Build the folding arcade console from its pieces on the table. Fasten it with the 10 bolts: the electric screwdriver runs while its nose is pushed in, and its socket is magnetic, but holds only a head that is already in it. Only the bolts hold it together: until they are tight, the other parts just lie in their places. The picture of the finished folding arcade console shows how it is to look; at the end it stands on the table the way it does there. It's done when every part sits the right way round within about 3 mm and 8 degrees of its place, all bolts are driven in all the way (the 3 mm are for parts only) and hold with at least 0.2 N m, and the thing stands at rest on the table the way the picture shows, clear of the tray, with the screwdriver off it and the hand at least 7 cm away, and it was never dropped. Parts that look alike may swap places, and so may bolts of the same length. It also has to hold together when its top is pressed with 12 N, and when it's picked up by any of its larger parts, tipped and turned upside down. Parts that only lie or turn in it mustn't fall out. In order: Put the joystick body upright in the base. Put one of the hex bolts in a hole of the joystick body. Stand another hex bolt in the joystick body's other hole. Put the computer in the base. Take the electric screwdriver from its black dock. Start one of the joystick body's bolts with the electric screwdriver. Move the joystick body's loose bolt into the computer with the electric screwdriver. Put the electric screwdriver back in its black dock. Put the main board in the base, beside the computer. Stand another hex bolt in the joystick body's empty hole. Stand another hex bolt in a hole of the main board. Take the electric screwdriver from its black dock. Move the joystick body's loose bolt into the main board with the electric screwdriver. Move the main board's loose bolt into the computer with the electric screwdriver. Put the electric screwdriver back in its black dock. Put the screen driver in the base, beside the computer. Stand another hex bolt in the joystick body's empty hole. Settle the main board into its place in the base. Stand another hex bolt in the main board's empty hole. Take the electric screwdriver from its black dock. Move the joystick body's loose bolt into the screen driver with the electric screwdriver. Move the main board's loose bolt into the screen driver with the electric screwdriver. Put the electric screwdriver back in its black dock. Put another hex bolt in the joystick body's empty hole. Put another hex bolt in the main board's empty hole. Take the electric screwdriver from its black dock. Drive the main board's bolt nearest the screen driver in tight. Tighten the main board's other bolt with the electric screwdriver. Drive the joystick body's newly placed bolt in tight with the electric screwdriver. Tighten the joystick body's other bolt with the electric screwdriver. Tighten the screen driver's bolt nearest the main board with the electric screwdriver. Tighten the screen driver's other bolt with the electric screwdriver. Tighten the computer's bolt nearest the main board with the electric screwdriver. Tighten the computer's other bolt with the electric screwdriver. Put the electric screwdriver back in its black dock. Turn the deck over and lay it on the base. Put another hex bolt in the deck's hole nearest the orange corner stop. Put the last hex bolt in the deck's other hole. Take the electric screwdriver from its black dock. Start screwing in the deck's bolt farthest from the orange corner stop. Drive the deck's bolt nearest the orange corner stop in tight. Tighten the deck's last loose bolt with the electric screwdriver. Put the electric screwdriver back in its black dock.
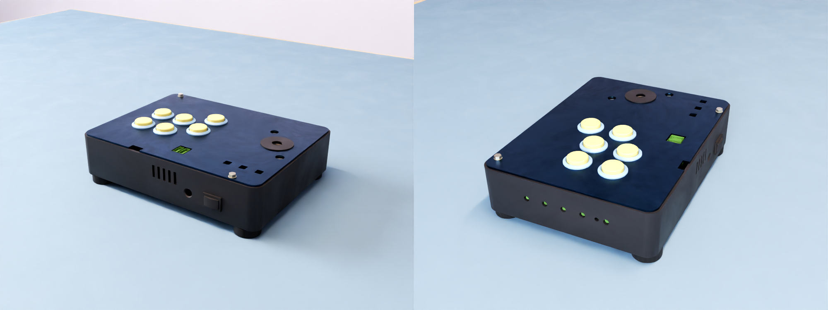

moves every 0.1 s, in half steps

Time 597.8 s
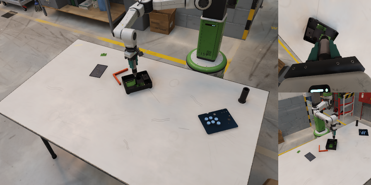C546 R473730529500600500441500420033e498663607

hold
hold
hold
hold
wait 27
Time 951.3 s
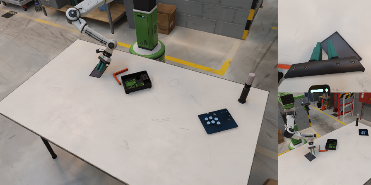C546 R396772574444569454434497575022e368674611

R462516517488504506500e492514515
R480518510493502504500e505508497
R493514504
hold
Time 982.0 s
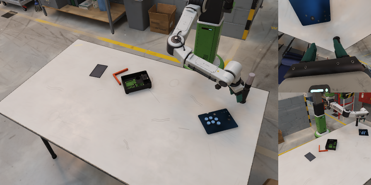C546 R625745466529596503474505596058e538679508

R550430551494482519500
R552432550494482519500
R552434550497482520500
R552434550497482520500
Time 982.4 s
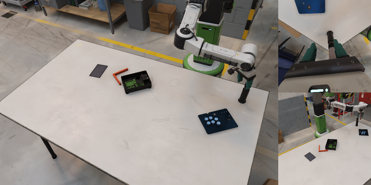C546 R636731477514599502461504592058e547664502

R549438547496484518500
R546444542497486517500
R539456536498488514500
R533468530499488512500
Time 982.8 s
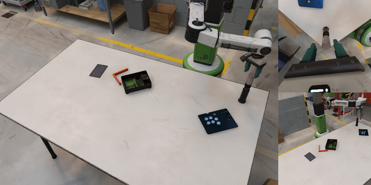C546 R645720486503600500451501587058e561653497

R521484523501492506500
R513504512502496504500
R504512504
hold
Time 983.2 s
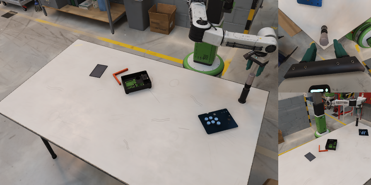C546 R647721488500600501449499586058e566652496

hold
hold
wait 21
R500500500498500501492
R500512500
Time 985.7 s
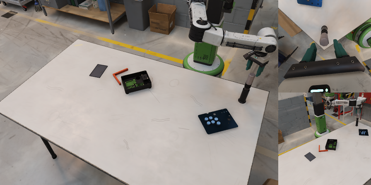C546 R647721488500600500449500586058e566652496

R500528500500500500500
R500546500
R501556497500500500491
R501556497
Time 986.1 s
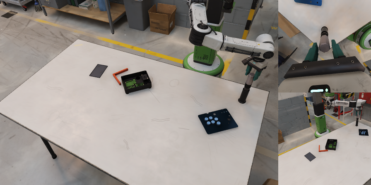C546 R647731487500600500449499586046e567657496

R500552500
R499540503
R499528503
R501514502
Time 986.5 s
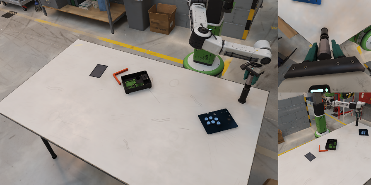C546 R647739488500600500449500586046e567662496

hold
R500500500
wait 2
R500500500500500500460
R500500500500500500460
R500498500500500500460
hold
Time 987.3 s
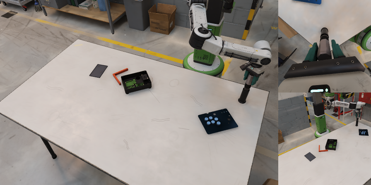C546 R647739487500600500449500586040e567662496

hold
R501500502500500500464
hold
hold
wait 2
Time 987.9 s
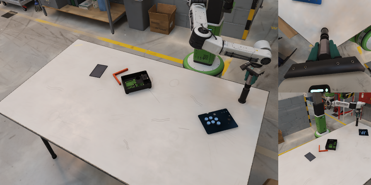C546 R647739488500600500449500586033e567662496

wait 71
R498492501
R498476501
R501452502
R503426501
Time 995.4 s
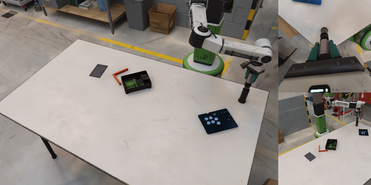C546 R647735488500600500449500586033e567659496

R503412501
R500406500e495456503
R498408501
R498410501
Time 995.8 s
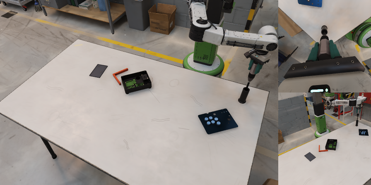C546 R647716488500600500449500586033e566650496

R487420502500502500500
R467438506500506500500
R443462511500512500500
R424488518500514500500
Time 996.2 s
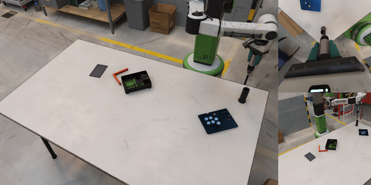C546 R640703489500600500453500588033e559642499

R412502522500516500500
R406506523500518500500
R403506525500518500500
R401506526501518502500
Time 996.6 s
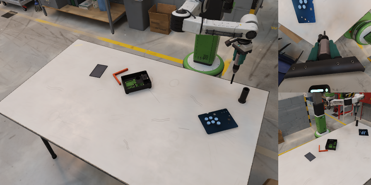C546 R621704494500600500464500593033e539641507

R400504528501520502500e409506555
R399504527501520502500
R396506526500520500500
R396506526500518500500
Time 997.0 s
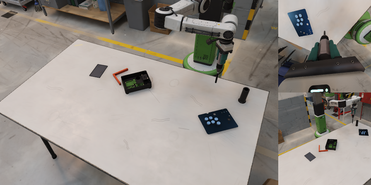C546 R599706499500600500479500598033e519642520

R395506527502518499500
R396506526503520501500
R398506525501520502500
R399508522500518500500
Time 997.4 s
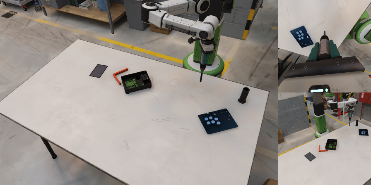C546 R577708505500600500493499600033e503643541

R399510522500518500500
R400510524500520500500
R400508524501520502500
R396506526501520502500e470514605
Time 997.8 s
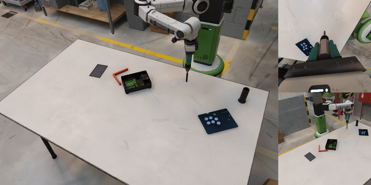C546 R555710510500600501507499600033e493645563

R396506526500518500500
R396508526498518501500
R396508526501520502500
R396508526501520502500
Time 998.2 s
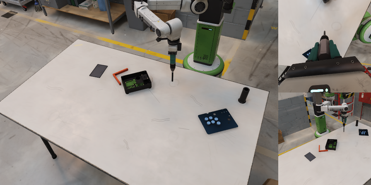C546 R532712515500600500521500598033e489648585

R394506525500520500500
R396508528500518500500
R397508527500518500500
R400508524499520503500
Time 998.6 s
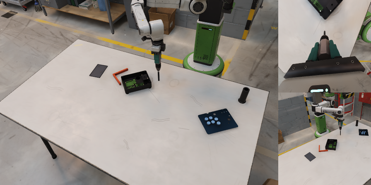C546 R510715521500600501535499594033e490650600

R401506521499520503500
R402508523500518500500
R405508526500518500500
R413506524500518500500
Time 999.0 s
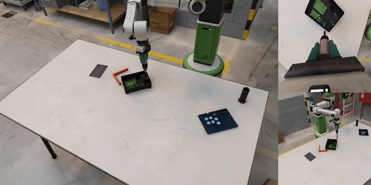C546 R489717526500600500548500588033e491651608

R423502521500514500500
R431504519501512502500
R446506514499510503500
R468508507498508501500
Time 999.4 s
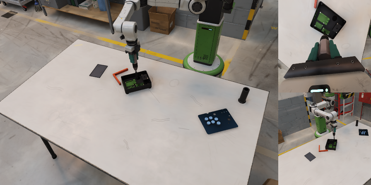C546 R474719530500600500556500583033e491652610

R486508503500504500500
hold
hold
hold
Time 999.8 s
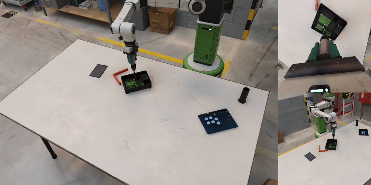C546 R472720530500600500557500582033e491653610

hold
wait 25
R500498500500502500500
R500500500500510500500
R500502500500518500500
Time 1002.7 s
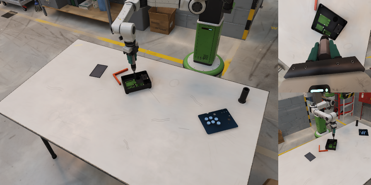C546 R472721530500600500561500579033e491653610

R500506500500526500500
R498510501500532500500
R498510501500534500500
R498510501500534500500e500514500
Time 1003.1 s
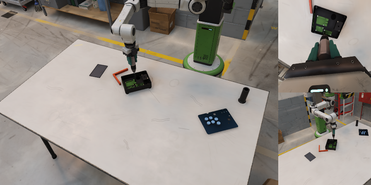C546 R472723530500600501578500563033e491654610

R497510499500536500500
R497508499500534500500
R498506501500530500500
R501512502500524500500
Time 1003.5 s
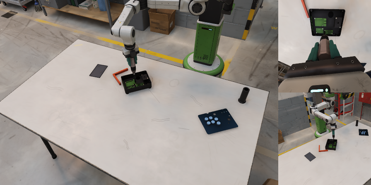C546 R471726530500600501590499543033e491657609

R501514502500514500500
R503512501
hold
R503500501
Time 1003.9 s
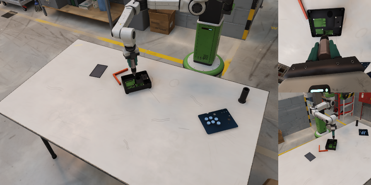C546 R472728530500600501592499539033e491658609

R500500500
R500500500
R500500500
hold
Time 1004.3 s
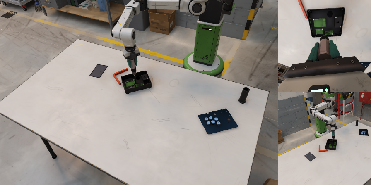C546 R472729530500600501592499539033e491658609

R500500500
hold
R501500502
R501498502500494500500
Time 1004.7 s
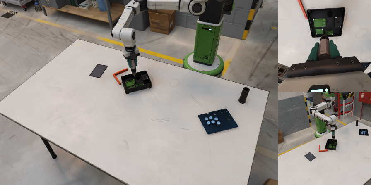C546 R471729530500600500592500540033e491659609

R501498502500478500500
R502498499500464500500
R500498500500458500500
R500496500500456500500
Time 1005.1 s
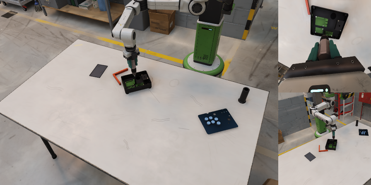C546 R472730530500600500578500562033e491659610

R500496500500456500500
R502496499500456500500
R500496500500456500500
R500496500500456500500
